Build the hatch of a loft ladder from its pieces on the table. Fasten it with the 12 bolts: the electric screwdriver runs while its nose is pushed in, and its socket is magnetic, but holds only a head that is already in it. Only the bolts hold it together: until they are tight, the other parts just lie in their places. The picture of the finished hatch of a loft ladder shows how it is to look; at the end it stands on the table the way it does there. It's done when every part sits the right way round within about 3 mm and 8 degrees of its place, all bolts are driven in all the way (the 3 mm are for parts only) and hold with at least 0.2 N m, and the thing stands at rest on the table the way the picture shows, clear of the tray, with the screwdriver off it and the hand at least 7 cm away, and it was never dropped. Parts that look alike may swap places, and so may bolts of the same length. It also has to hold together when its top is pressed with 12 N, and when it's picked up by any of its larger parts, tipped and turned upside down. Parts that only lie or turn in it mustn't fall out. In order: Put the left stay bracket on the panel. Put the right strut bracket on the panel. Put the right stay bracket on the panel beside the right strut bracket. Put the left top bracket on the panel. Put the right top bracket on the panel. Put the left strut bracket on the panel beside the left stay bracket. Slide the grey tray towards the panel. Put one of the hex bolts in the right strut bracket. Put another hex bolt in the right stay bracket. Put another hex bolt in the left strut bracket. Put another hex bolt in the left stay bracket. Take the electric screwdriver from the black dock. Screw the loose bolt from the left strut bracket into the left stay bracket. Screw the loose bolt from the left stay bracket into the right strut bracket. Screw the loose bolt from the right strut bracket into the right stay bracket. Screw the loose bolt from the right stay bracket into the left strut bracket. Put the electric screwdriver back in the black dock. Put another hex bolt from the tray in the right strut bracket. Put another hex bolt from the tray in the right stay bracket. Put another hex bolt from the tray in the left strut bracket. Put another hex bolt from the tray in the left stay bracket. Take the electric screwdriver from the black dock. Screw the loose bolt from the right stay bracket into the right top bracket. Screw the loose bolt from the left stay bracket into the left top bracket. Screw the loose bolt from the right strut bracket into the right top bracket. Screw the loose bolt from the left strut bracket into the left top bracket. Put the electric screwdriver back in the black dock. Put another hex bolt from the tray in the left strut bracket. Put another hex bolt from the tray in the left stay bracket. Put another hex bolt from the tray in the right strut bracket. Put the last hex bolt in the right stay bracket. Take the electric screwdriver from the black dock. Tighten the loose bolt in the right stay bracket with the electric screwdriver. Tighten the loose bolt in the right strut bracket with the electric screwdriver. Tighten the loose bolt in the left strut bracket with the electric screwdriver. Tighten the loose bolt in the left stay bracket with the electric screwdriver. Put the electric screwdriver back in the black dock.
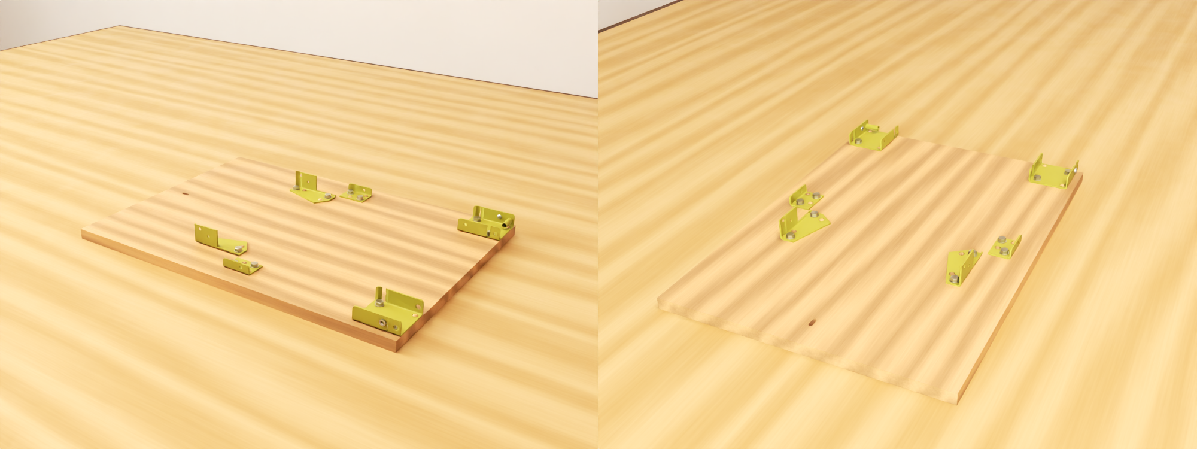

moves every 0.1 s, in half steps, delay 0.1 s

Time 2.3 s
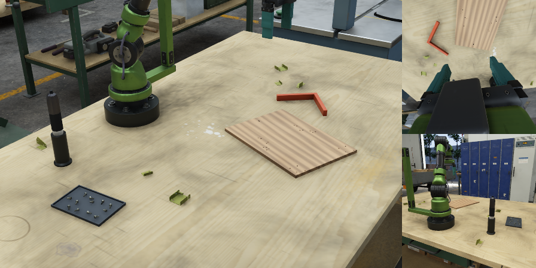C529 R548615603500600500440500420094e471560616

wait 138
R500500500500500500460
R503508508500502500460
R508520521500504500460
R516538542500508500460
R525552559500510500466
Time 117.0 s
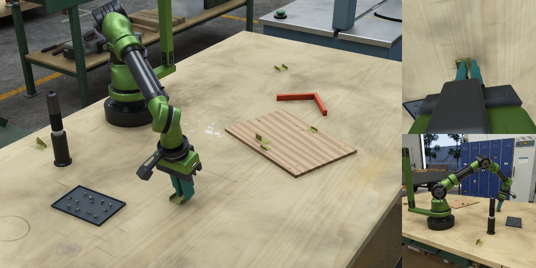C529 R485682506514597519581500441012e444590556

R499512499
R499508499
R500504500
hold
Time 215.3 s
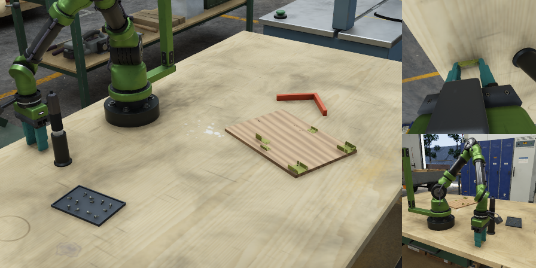C529 R379685574500600500575500434045e433571573

R500490500
R501480501
R500462500
R499442499
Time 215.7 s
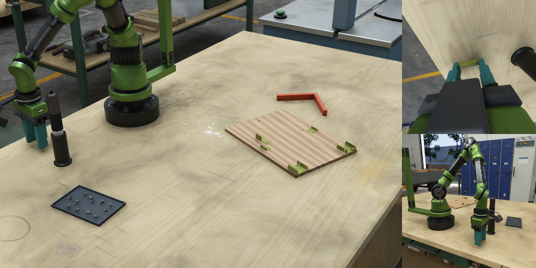C529 R379683574500600500575500434045e435570574

R499422499
R499408501
R500402503
R504402501
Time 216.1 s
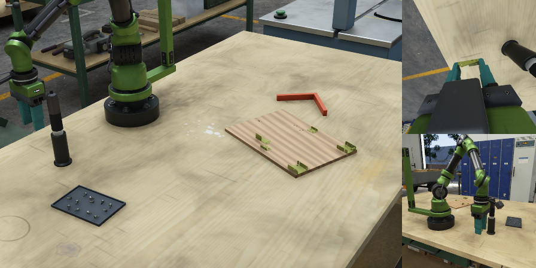C529 R379666574499600500575500434045e442563584

R513416501503492497500
R528442502504480496500
R547466503504468493500
R561486505507458490500
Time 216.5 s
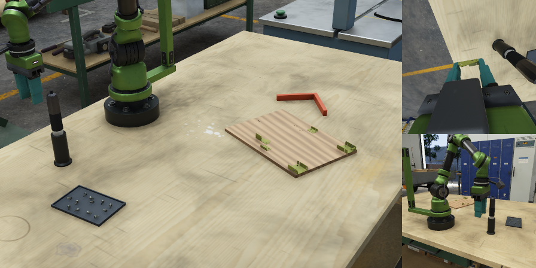C529 R382649575501600501580500440045e449558597

R571496506508452491500
R578500507508450491500
R577502506508452491500
R571502506507452493500
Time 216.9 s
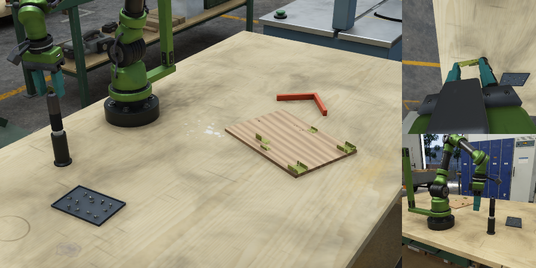C529 R397647576505600507595497470045e459558602

R565502506507452493500e539506526
R555502505508454491500
R548504504510456493500
R544504506510456493500
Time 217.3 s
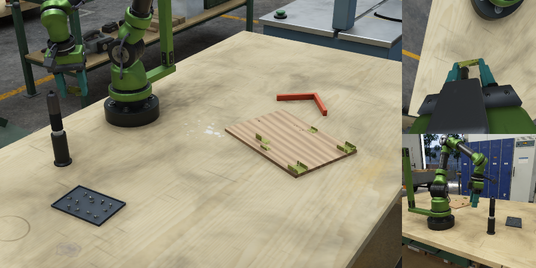C529 R411647577507599515600492506045e468560607

R541506506508456491500
R537506504508456491500e498496523
R537506504508458491500
R537508507508458491500
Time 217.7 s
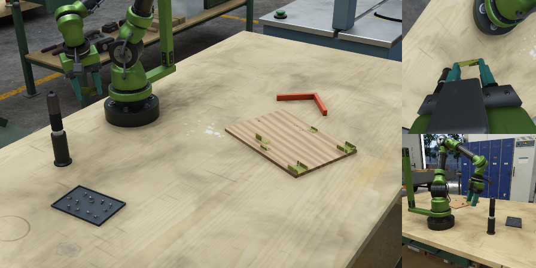C529 R420648578506597524591485538045e470560612

R536510509507458493500
R530510509507460493500
R527510509508460494500e494496519
R527510509508462494500
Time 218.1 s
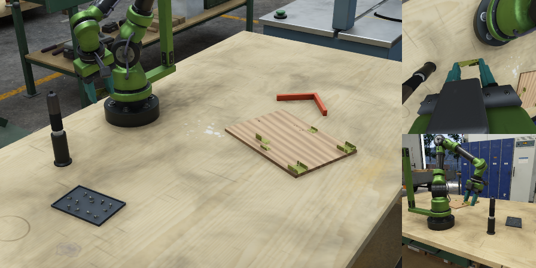C529 R428650580502595531574478563045e471560616

R527512509508462494500
R524512509510462493500
R524510509510462493500
R524510509510464493500e479492508
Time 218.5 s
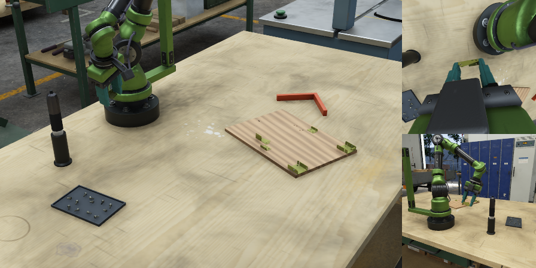C529 R434653582496593537551470581045e470559619

R522510509510464493500
R520510508508464491500
R517510508507466493500
R517510508507468496500
